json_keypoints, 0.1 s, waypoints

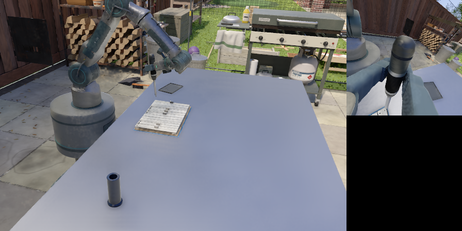R 358 143 199, -75 54 -37, 57 82 5, 26. Base. Camera 831 -1269 668, -21 87 -45, 97 26 4
{"arm": {"points": [448.4, 77.2, 242.9, 344.8, 123.5, 197.5, 371.1, 161.6, 199.9]}, "base": [0.0, 0.0, 0.000]}

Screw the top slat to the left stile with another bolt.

{"arm": {"points": [448.3, 50.9, 237.3, 366.2, 129.2, 197.2, 381.1, 142.6, 197.7]}, "base": [0.1, 0.8, 0.000]}
